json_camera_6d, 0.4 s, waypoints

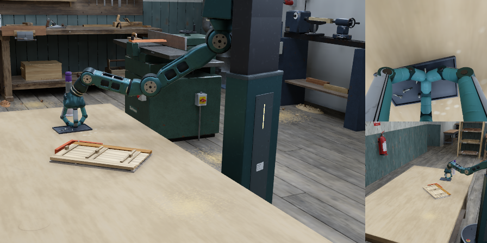R -473 26 2151, -3 97 26, 98 8 -21, 1, tips 0 -10 136, 8 5 135, -7 4 135. Base. Camera 593, 3 -97 -26
{"arm": {"position": [-0.473, 0.026, 2.151], "rotation": [0.220, -0.244, 0.945, 0.975, 0.085, -0.205], "gripper": 0.001, "thumb": [0.000, -0.010, 0.136], "index": [0.008, 0.005, 0.135], "middle": [-0.007, 0.004, 0.135]}, "base": [0.000, 0.000, 0.000]}

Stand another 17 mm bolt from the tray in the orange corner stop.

{"arm": {"position": [-0.472, 0.004, 2.138], "rotation": [0.255, -0.200, 0.946, 0.966, 0.090, -0.241], "gripper": 0.000, "thumb": [0.000, -0.007, 0.135], "index": [0.004, 0.003, 0.132], "middle": [-0.004, 0.003, 0.133]}, "base": [0.000, 0.000, 0.000]}
